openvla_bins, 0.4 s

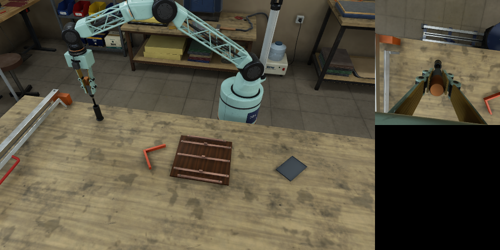R -577 -211 1472, -1 72 70, 98 14 -13, 30. Base. Camera 1120, 0 -71 -70

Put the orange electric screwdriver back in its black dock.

128 166 165 128 129 127 0 128 128 128
